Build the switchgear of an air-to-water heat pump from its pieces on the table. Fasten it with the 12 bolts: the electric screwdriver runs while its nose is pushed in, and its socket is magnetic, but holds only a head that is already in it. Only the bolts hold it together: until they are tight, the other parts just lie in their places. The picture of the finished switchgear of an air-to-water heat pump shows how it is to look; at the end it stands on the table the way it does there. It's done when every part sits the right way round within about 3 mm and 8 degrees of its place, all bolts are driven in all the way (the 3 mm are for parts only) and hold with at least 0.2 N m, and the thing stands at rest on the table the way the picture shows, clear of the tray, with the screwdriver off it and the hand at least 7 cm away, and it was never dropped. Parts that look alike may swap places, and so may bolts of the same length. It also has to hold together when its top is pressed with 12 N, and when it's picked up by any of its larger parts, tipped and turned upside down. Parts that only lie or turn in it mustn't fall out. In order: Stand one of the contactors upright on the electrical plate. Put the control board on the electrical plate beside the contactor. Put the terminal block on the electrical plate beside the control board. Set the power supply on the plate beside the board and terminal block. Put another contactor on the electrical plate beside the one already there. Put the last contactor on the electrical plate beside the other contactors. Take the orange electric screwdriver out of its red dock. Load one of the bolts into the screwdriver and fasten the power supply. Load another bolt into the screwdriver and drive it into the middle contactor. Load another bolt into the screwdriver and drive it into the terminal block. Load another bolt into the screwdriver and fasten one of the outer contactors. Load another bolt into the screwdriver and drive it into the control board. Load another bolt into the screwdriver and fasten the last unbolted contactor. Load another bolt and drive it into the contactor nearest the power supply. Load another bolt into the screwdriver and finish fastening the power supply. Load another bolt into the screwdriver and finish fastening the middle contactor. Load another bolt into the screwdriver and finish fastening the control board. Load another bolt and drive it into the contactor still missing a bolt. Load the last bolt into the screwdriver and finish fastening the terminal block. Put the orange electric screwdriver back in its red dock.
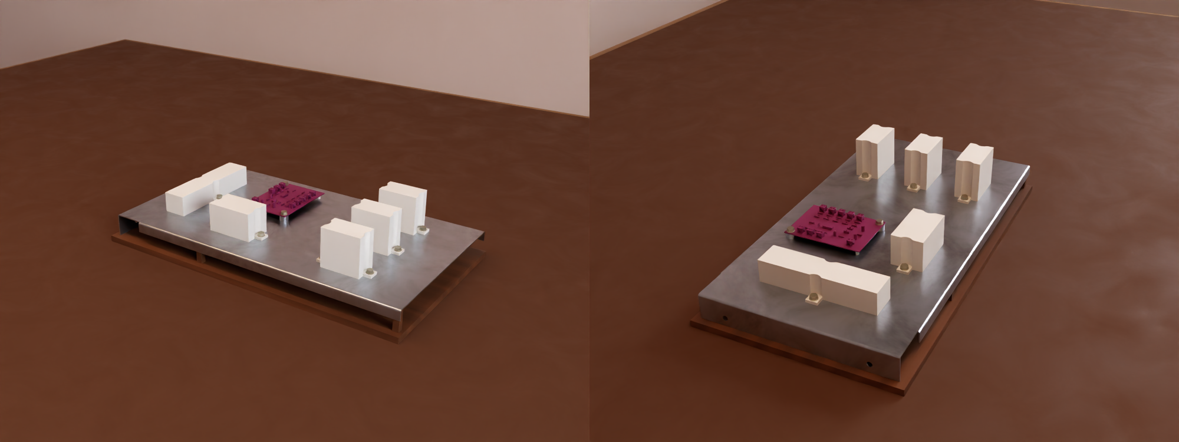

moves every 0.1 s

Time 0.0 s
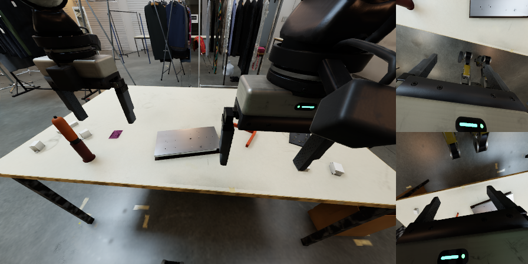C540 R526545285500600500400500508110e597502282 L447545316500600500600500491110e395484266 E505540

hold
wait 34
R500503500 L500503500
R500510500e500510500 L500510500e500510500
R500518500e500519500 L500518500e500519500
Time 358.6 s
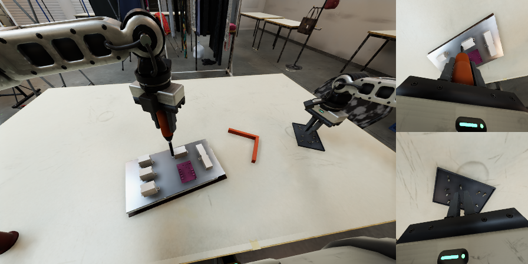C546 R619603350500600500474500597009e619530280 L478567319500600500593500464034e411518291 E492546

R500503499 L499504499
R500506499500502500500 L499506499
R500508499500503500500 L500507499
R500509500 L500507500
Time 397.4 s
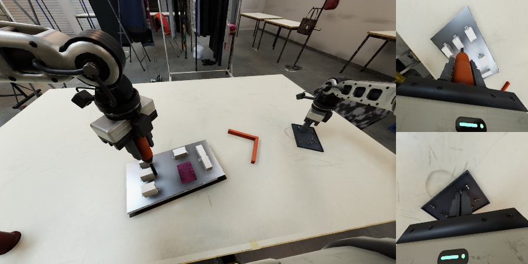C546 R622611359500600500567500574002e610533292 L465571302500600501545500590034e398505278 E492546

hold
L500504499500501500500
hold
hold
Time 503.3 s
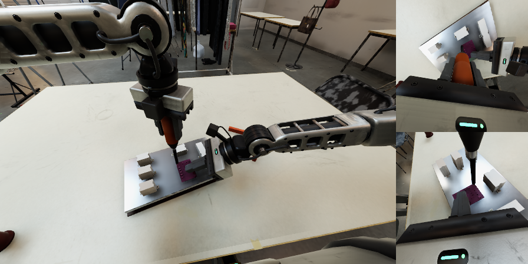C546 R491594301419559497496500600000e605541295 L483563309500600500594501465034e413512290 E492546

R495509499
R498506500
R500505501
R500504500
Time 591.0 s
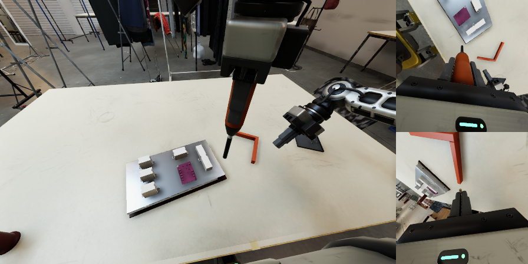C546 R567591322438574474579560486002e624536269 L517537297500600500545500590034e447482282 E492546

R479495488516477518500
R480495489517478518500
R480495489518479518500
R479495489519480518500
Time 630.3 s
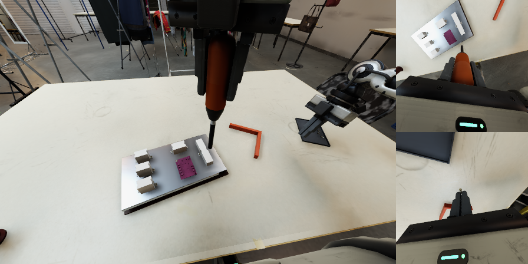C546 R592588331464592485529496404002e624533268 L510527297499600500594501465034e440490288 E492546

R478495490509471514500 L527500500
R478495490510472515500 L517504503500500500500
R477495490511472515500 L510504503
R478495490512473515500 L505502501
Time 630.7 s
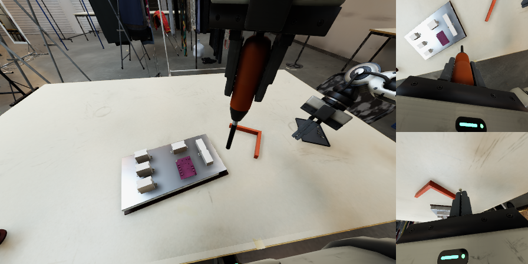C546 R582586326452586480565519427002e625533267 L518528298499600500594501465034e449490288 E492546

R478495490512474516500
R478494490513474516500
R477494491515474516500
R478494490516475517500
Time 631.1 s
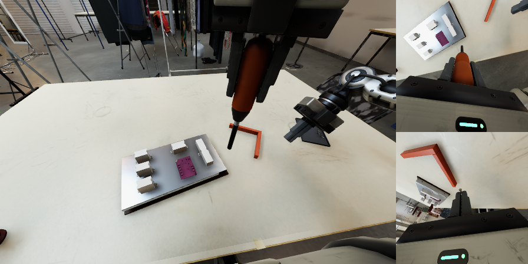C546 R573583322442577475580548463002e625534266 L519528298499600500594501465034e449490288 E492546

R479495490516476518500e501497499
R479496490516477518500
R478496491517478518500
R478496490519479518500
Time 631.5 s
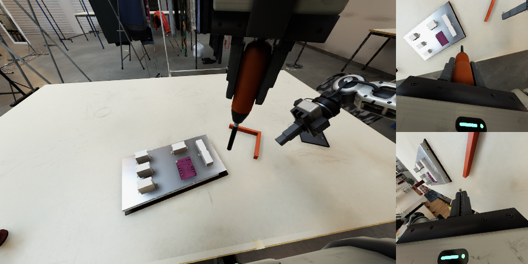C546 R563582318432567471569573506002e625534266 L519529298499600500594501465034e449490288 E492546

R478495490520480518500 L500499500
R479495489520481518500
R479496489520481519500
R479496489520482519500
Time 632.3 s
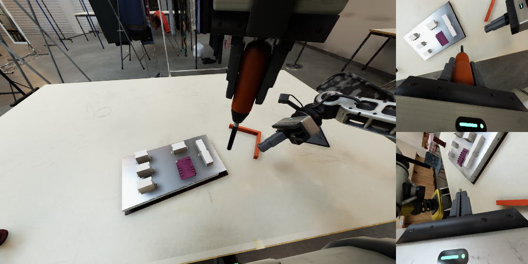C546 R544578309417543465502565576002e625537267 L519529298499600500594501465034e449490288 E492546

R479495490523488520500
R478494490524488520500
R478494490524489520500
R479494490523491520500e498504505
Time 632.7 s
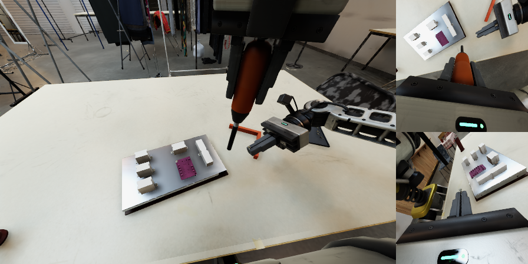C546 R535575304412530462472531591002e624540268 L519529298499600500594501465034e449490288 E492546

R478494490521493518500
R477493491516495513500
R478493490510497508500
R479493491505499504500
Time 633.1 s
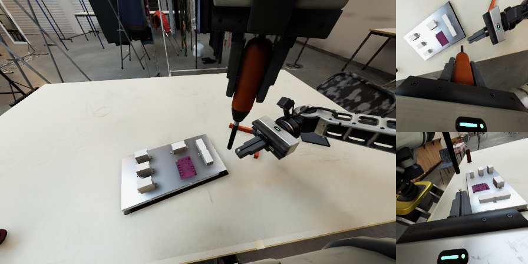C546 R525572300410521461461501592002e622541271 L519528298499600500594501465034e449490288 E492546

R481494492
R486495494
R491497496
hold
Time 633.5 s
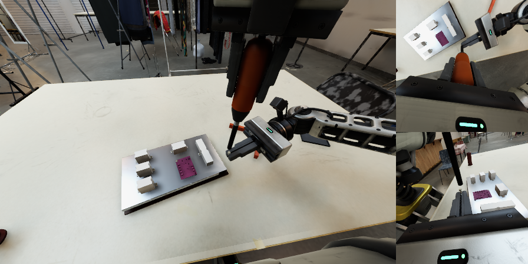C546 R518570297410521462461500592002e621542273 L519528298499600500594501465034e449490288 E492546

hold
hold
hold
R500500500
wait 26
R500499501
R501496503
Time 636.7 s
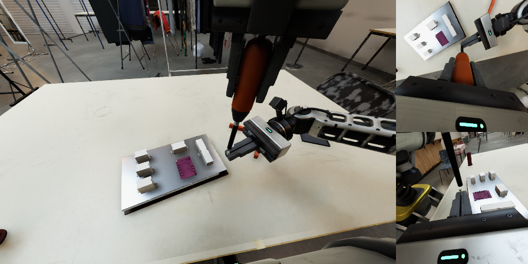C546 R518569297410521462461500592002e621542273 L519529298499600500594501465034e449490288 E492546

R502493504
R502494502
R500496500
hold
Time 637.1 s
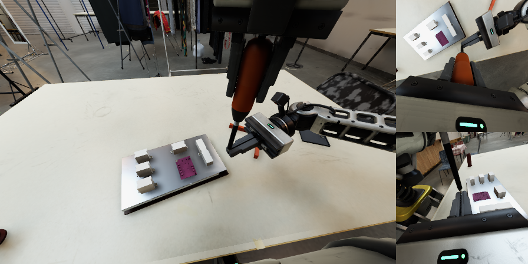C546 R519567298410521462461500592002e622541273 L519528298499600500594501465034e449490288 E492546

R498499500
hold
R498500499
hold
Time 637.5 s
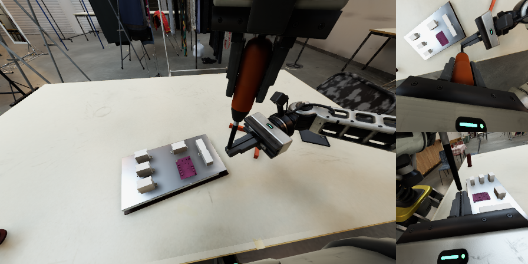C546 R518567298410521462461500592002e621542273 L519528298499600500594501465034e449490288 E492546

R499499499 L500499500500495500500
R500499500 L500499500500483500500e499493495
R501499501 L500499499500472500500
R502499502 L501499499500469500500
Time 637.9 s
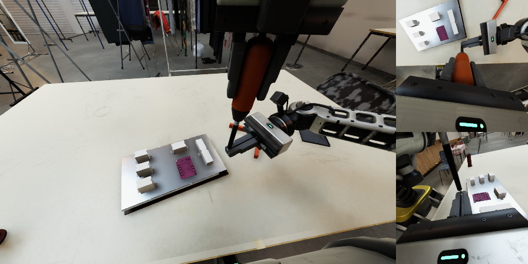C546 R518567298410521462461500592002e621542273 L519528298499600500600501494034e449488286 E492546

L500500499500469500500
R502499501 L500500500500468500500
L500500500500468500500
L500500499500469500500e500490492
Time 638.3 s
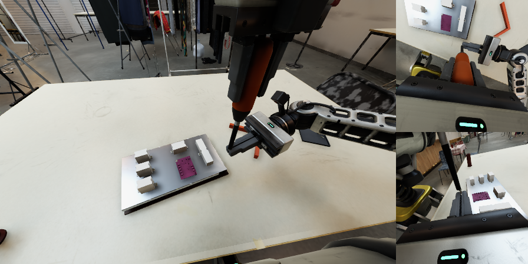C546 R519567299410521462461500592002e621541273 L519528298500600500591500541034e449485284 E492546

L499500499500469500500
R499499499 L500500500500469500500
L500500500500469501500
L501500500500469501500
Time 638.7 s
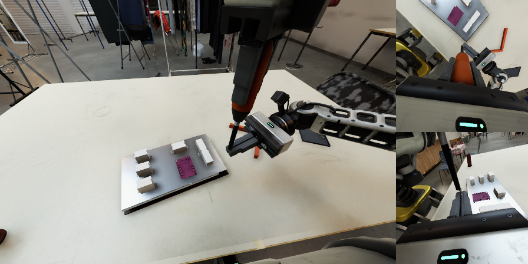C546 R518567298410521462461500592002e621541273 L519528297500600500563501578034e449481281 E492546

L500500500500468500500
L500500500500468500500e501489490
L500500500501474500500
L500500499501486500500
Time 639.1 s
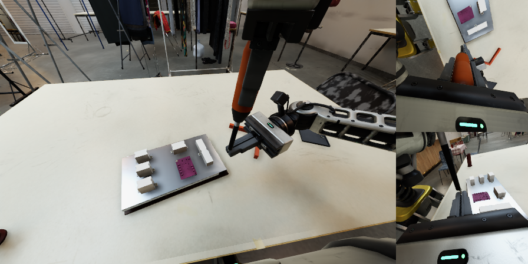C546 R518567298410521462461500592002e621541273 L519528297500600500526500597034e450477277 E492546

L499500500500496500500
hold
hold
R500499499
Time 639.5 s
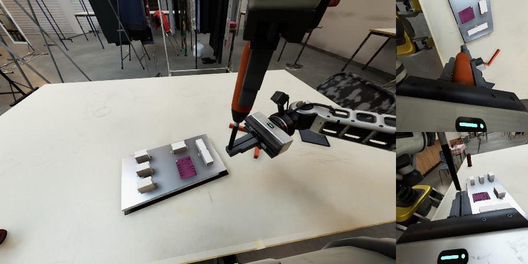C546 R518567298410521462461500592002e621541273 L519528297500600500525500597034e450477277 E492546

hold
R500499500
hold
R500503500
R500506499
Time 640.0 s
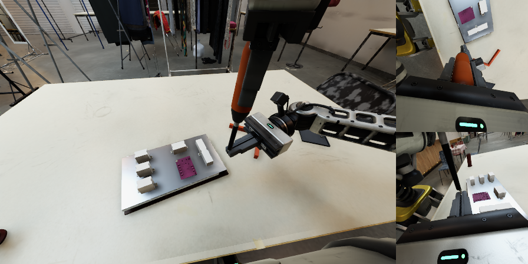C546 R518567298410521462461500592002e621542273 L519528297500600500525500597034e450477277 E492546

R500507497
R500506496
hold
R500501499
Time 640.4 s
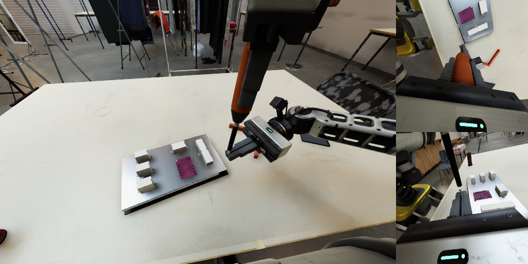C546 R518569297410521462461500592002e621542273 L519529297500600500525500597034e450477277 E492546

hold
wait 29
R500499501
R501496502
R502494502
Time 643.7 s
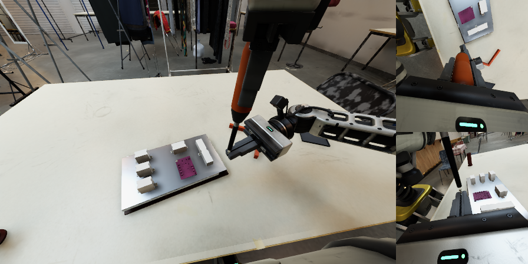C546 R519568297410521462461500592002e622542273 L519528297500600500525500597034e450477277 E492546

R502494501
R500496500
R499498500
R498499499
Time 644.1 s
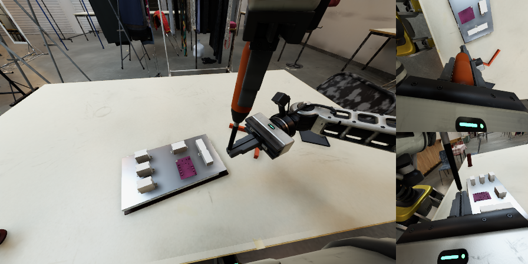C546 R519567298410521462461500592002e622541272 L519528297500600500525500597034e450477277 E492546

R498499499
hold
R499499499
L501499500500506500500
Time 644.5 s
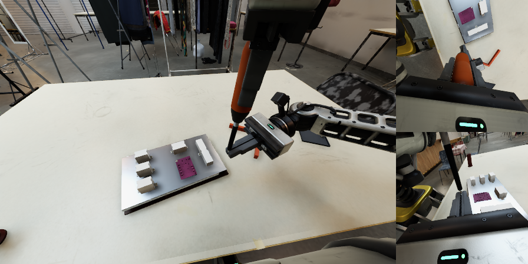C546 R518567297410521462461500592002e622541273 L519528297499600500526501597034e450477277 E492546

R500499500 L501499500500519500500
R501500501 L501500500501528499500
R501500501 L500500500500531499500
R501499500 L500499500500531499500
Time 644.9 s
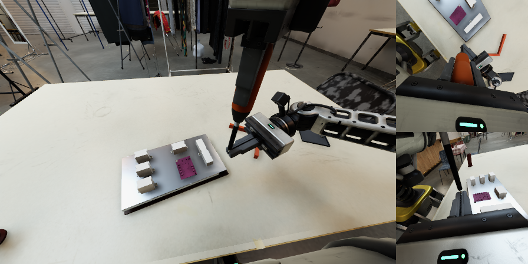C546 R519567298410521462461500592002e622541273 L519528297500600500563500578034e449480280 E492546

L500499500500531500500
R501499500 L499500499500531500500e500506505
L499500500500531500500
R500499500 L499500500500532500500
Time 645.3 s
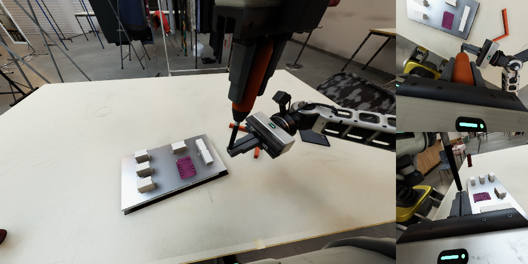C546 R519566298410521462461500592002e622541272 L519528297500600500591500541034e449483283 E492546

L500500500500532501500
L500499500500531501500
R499500499 L499499500500531501500
L499499500500531500500
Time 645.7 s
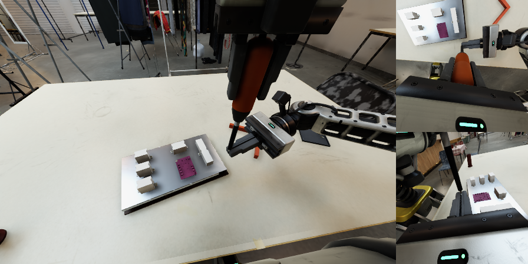C546 R518566298410521462461500592001e622541272 L519528297499600500600501494034e449487286 E492546

L499499500500531500500e500505504
L500499500501525500500
L500499500500513500500
hold
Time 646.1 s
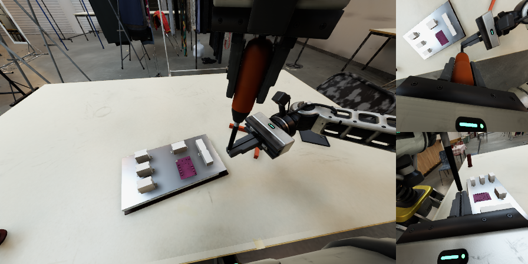C546 R518566297410521462461500592002e622541272 L519528297499600500594500465034e449490288 E492546

hold
L500498500501500500500
hold
hold
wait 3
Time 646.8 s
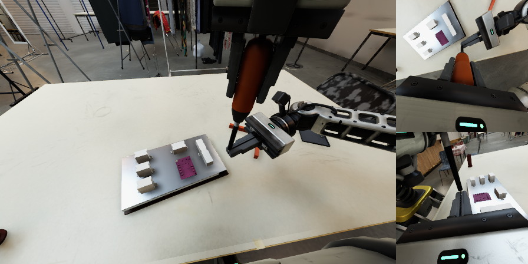C546 R518566298410521462461500592002e622541272 L519528297499600500594501465034e449490288 E492546

R500502499500500500514
R500502499500500500506
hold
hold
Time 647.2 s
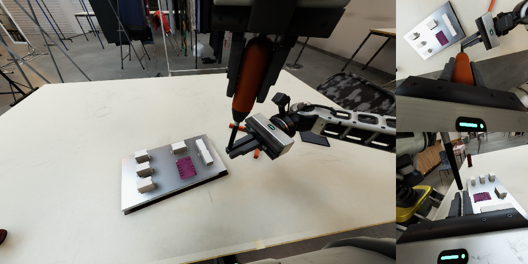C546 R518567297410520462461500592005e622541272 L519528297500600500594501465034e449489288 E492546

hold
R501501501
R501503501
R500506500
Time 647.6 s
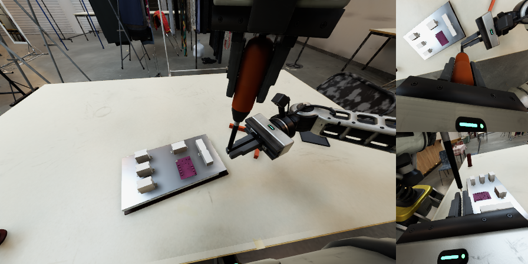C546 R519568298410520462461500592005e622542272 L519528297500600501594501465034e449489288 E492546

R499508500
R499508500
R500507499
R500505499
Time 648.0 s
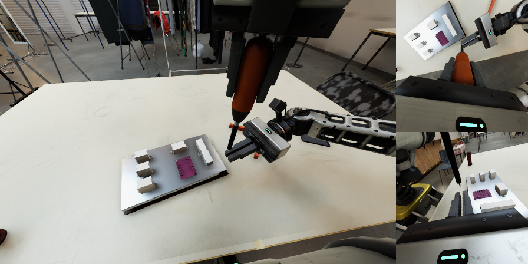C546 R519571297410520462461500592005e621543273 L519528297499600501594501465034e449489288 E492546

R500502500
hold
hold
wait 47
R505500502 L497501502500496500500
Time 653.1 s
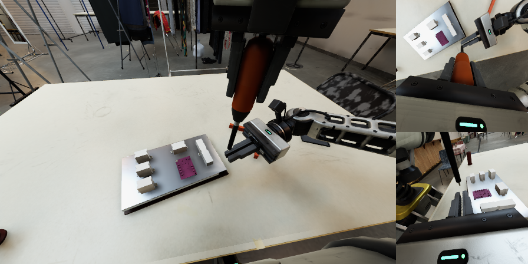C546 R519571297410520462461500592005e621543273 L519528297499600501594501466034e449489288 E492546

R511500505500500500495 L494503505500491500500
R521502510499500497500 L488505511500483500500
R532504514497501494500 L483507515500476500500
R540507518495503488500 L479510518500471500500
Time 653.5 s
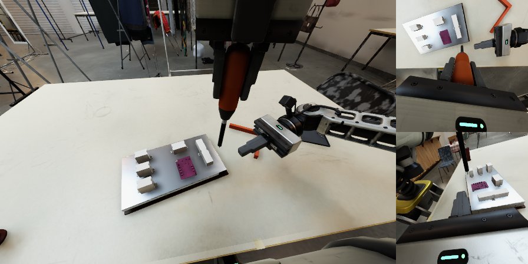C546 R530573302411525462462505592000e623541270 L513531303500600501600500494034e445490288 E492546

R544509520492504482500 L478511520500468500500e481500499
R546510522491506478500 L477511520500466500500
R548511523491508476500 L478510520500466500500
R549510524491510476500 L478510520500467500500
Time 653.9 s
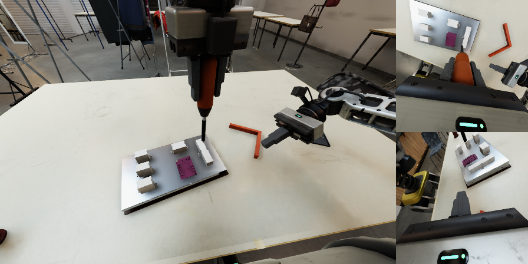C546 R551577312419549466478528593000e625537267 L503537312500600500590500544034e436491288 E492546

R550510524491510476500 L477511521500467500500
R550510525492511476500 L477511521500467500500e486499497
R548509525493513477500 L478510520500468500500
R548508524494514477500 L481511517500473500500
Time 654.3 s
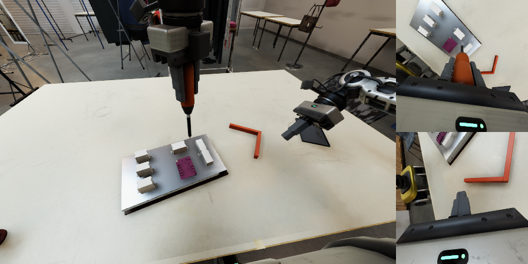C546 R572581323435570473507542590000e624535268 L493542321500600500559500581034e430491287 E492546

R549509525495515477500e497495508 L486515513500479500500
R549509526496516478500 L492514507500487501500
R549509525497516478500 L497511502
R550509524498517478500 L500507500500499500500
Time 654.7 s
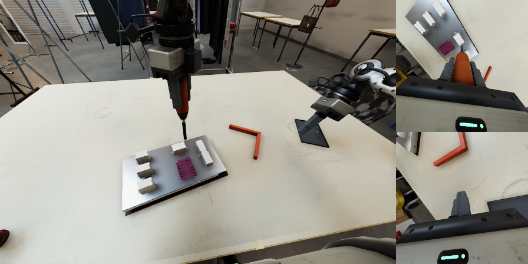C546 R594586334455587481542539582000e623535271 L490549323499600500545501589034e427494288 E492546

R551508524500518479500
R551508524501518480500
R551508525502519480500
R550508525503519480500
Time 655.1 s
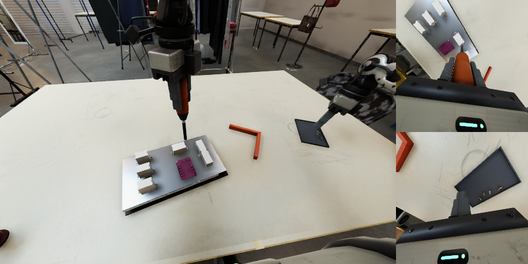C546 R617589344479597491573522565000e621535276 L490550323500600500544500590034e427494288 E492546

R550508525504519481500
R543510521505516484500e493498513
R532513516504512488500 Le501502498
R520514510503507492500e496502507
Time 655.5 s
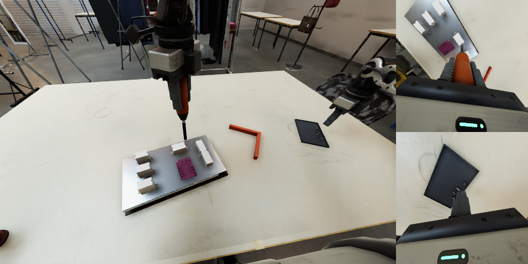C546 R633593351498600499588503548000e618535281 L490549323500600500545500590034e427493288 E492546

R508514506502503496500
R501508503
R499506501
hold
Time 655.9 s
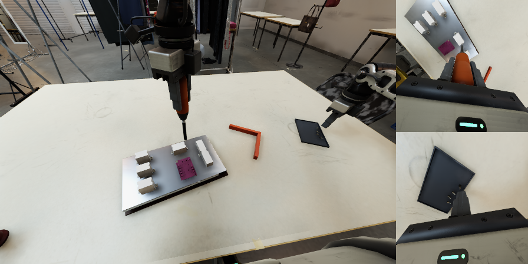C546 R634597352500600500589500546000e617536282 L490549323500600500545500589034e427494288 E492546

hold
R500500500
hold
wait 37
L500501500
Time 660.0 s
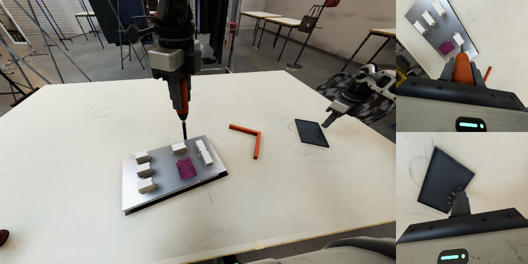C546 R634597353500600500588500547000e617536282 L490549323500600500545500590034e427494288 E492546

L500504500
L500510500
L500515500
L500517500
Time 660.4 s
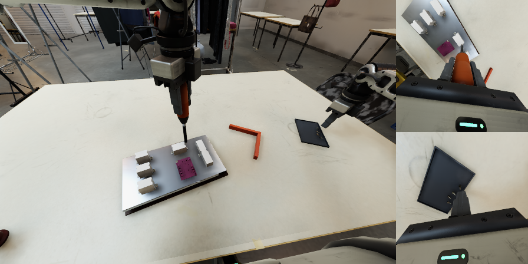C546 R634597353500600500588500547000e617536282 L490554323500600500545500590034e427495289 E492546

L500515500
L500510500
L500506500
L501503499
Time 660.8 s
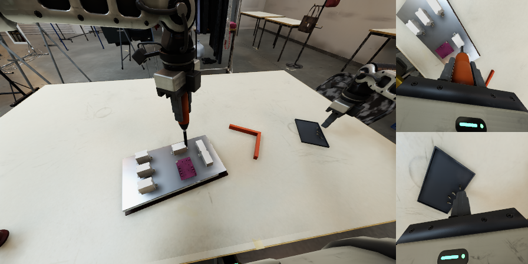C546 R634597353500600500588500547000e617536282 L490559323500600500545500589034e427498290 E492546

L501502499
L500501499
L500501500
L500501500
hold
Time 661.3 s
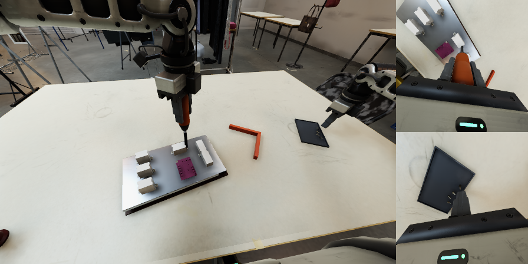C546 R634597353500600500588500547000e617536282 L490560323500600500545500589034e427498290 E492546

hold
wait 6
L500499501
L500498501
L499497501
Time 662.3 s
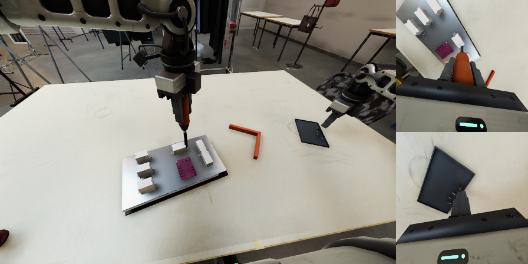C546 R634597353500600500588500547000e617536282 L490560323500600500545501589034e427498290 E492546

hold
L500499501
L500501500
L500502500
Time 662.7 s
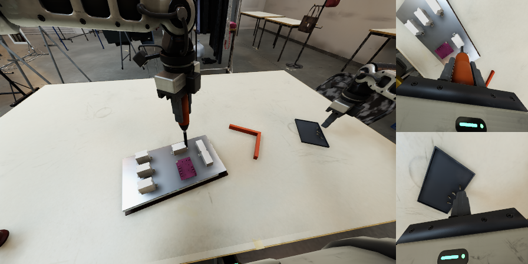C546 R634597353500600500588500547000e617536282 L490560324500600500545500589034e427498290 E492546

L500502499
hold
L500499500
hold
